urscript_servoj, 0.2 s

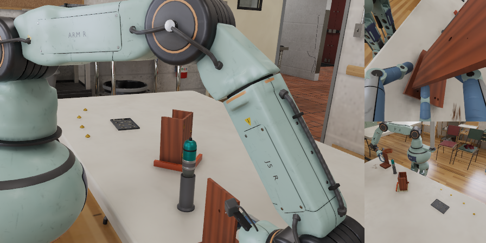R joints 60 72 70 28 88 -74, 297 -320 73, 3 82 -57, 100 -4 0, 48, tips 0 -33 146, 27 16 146, -28 16 147. Torso joints 321. Base. Camera -82 -750 494, 50 82 -29, 86 -50 6
servoj([1.0423, 1.2585, 1.2259, 0.4965, 1.5299, -1.2929])
rq_move(169)
set_thumb([0.000, -0.033, 0.146])
set_index([0.027, 0.016, 0.146])
set_middle([-0.028, 0.016, 0.147])
set_torso([0.321])
set_base([0.000, 0.000, 0.0000])

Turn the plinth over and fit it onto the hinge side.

rq_move(184)
set_thumb([0.000, -0.029, 0.146])
set_index([0.024, 0.014, 0.146])
set_middle([-0.023, 0.013, 0.147])
set_base([0.000, 0.000, -0.0002])
